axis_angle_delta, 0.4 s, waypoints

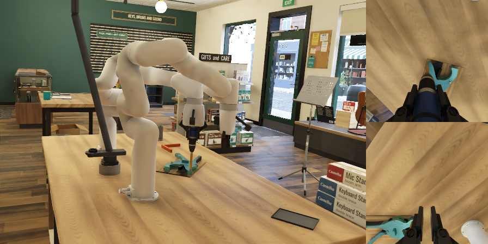R 431 -331 961, 1 0 -100, -70 -71 0, 14. L 355 -157 965, 1 0 -100, -87 50 -1, 35. Camera -349 -1552 1293, 42 89 -17, 91 -41 6

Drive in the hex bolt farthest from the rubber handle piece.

right position: 0.0 0.0 0.0
left position: 0.0 0.0 -0.6; rotation: 0.05 -1.00 0.09 0.1; gripper: 2.0
